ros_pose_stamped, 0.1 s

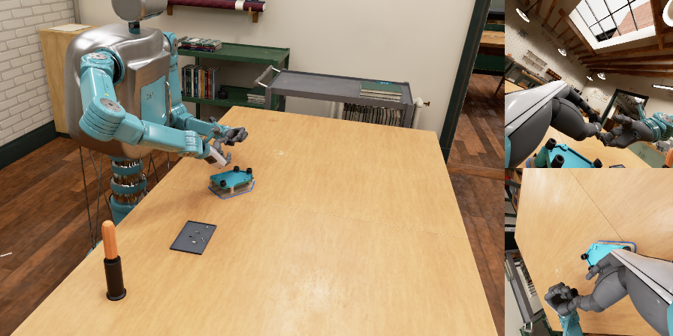R 450 -97 155, 0 100 1, 42 0 -91, 24, tips 15 19 125, 15 74 126, 6 43 74. L 452 -35 155, 0 -100 0, -91 0 -42, 8, tips 16 -30 124, 16 -60 126, 7 -45 63. Base. Camera 869 -1420 783, -21 87 -45, 97 26 4
right_pose: {position: {x: 0.4500, y: -0.0965, z: 0.1549}, orientation: {x: -0.688, y: -0.152, z: -0.156, w: 0.692}}
right_gripper: {position: 0.0245}
right_thumb: {thumb_x: 0.0150, thumb_y: 0.0194, thumb_z: 0.1248}
right_index: {index_x: 0.0153, index_y: 0.0745, index_z: 0.1258}
right_middle: {middle_x: 0.0062, middle_y: 0.0433, middle_z: 0.0743}
left_pose: {position: {x: 0.4516, y: -0.0345, z: 0.1551}, orientation: {x: 0.379, y: -0.595, z: 0.598, w: 0.379}}
left_gripper: {position: 0.0082}
left_thumb: {thumb_x: 0.0159, thumb_y: -0.0295, thumb_z: 0.1240}
left_index: {index_x: 0.0159, index_y: -0.0603, index_z: 0.1258}
left_middle: {middle_x: 0.0065, middle_y: -0.0451, middle_z: 0.0626}
base: {forward: 0.0000, left: 0.0000, turn_left: 0.000}

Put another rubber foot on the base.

right_pose: {position: {x: 0.4497, y: -0.0845, z: 0.1549}, orientation: {x: -0.690, y: -0.146, z: -0.162, w: 0.691}}
right_gripper: {position: 0.0241}
right_thumb: {thumb_x: 0.0153, thumb_y: 0.0192, thumb_z: 0.1248}
right_middle: {middle_x: 0.0061, middle_y: 0.0437, middle_z: 0.0735}
left_pose: {position: {x: 0.4516, y: -0.0344, z: 0.1552}, orientation: {x: 0.379, y: -0.595, z: 0.598, w: 0.379}}
left_gripper: {position: 0.0000}
left_thumb: {thumb_x: 0.0172, thumb_y: -0.0404, thumb_z: 0.1210}
left_index: {index_x: 0.0172, index_y: -0.0497, index_z: 0.1224}
left_middle: {middle_x: 0.0065, middle_y: -0.0451, middle_z: 0.0625}
